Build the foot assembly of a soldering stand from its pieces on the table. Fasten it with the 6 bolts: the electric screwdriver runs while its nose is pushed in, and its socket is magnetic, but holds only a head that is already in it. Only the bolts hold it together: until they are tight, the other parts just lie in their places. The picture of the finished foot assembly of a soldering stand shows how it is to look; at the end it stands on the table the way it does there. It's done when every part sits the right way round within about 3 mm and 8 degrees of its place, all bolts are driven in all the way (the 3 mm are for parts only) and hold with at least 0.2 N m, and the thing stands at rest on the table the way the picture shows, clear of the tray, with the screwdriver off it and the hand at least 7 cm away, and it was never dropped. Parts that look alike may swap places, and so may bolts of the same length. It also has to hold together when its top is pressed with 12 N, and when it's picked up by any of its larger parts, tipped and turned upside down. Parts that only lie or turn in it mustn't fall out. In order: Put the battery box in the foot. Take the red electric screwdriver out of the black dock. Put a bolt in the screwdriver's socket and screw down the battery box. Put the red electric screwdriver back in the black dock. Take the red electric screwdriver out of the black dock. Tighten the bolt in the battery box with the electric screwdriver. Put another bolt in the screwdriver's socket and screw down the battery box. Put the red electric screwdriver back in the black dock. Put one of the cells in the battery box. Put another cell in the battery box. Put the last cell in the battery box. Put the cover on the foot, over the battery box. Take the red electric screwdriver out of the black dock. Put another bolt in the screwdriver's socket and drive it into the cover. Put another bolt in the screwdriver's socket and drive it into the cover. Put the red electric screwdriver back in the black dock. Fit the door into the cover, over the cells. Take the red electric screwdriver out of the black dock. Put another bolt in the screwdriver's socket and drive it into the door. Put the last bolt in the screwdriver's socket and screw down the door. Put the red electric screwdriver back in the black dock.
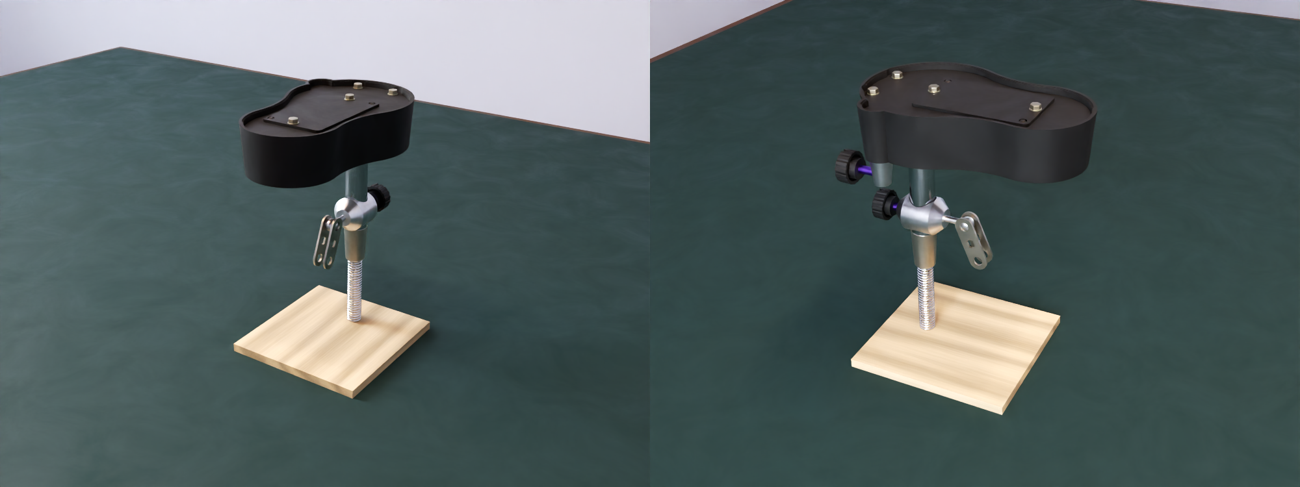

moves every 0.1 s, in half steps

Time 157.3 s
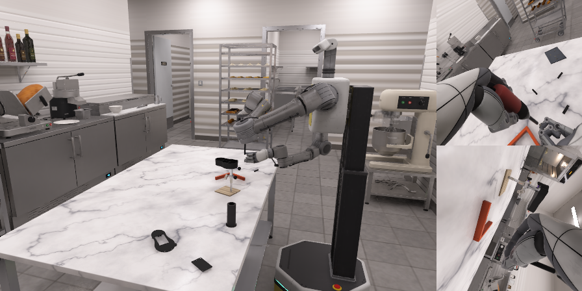C514 R544647713416524548449494414000t519546622i520556623m507548569r489546561e674633747 L542599712499600506548506413026t515470634i527425636m507430635r489432631e536578605

Rt502504499 L505514498500488500500
Rt502504499 L507518499500488500500
L507516499499492502500
Rt501503499 L505512498499494502500
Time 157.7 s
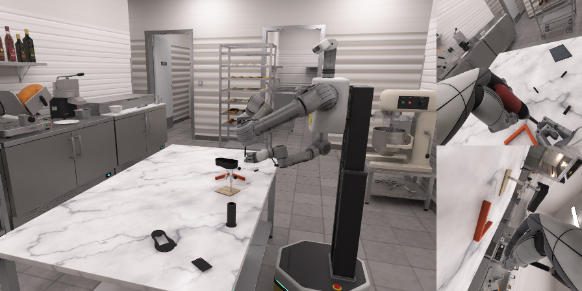C514 R544647713416524548449494414000t519546622i520557623m507548569r489546561e674633747 L542603712498600506555506417026t515470634i527425636m507430635r489432631e537582606

Rt501503499 L503506499
R501498498t501503499
Rt501503498
Rt501503498
